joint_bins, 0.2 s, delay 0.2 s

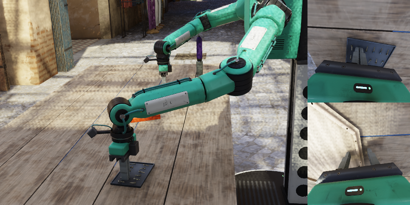R joints 69 45 -92 100 -108 76 -131, 560 -230 25, 0 0 -100, 13 -99 0, 54. L joints 40 61 -36 49 69 -81 151, 549 745 15, 0 0 -100, -13 -99 0, 2. Torso joints 634. Base. Camera 268 1773 589, 17 -94 -31, -99 -16 -5

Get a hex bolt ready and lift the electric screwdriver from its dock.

134 142 132 143 134 135 133 125 128 128 128 128 128 128 128 0 128 128 128 128
